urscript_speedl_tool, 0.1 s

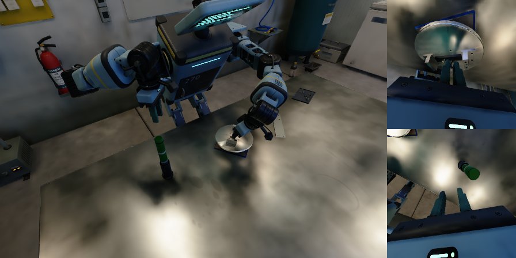R -150 408 519, 0 100 0, -22 0 -97, 28. L 163 594 600, -31 87 39, -79 0 -62, 8. Base. Camera 674, -4 68 73, 100 5 0

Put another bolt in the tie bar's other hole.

speedl(in_tool([0.000, 0.000, 0.000, 0.00, 0.00, 0.00]), a=5) # right
rq_move(190) # right
speedl(in_tool([0.007, -0.007, 0.014, 0.00, 0.00, 0.00]), a=5) # left
rq_move(255) # left
set_base([0.000, 0.000, 0.00])
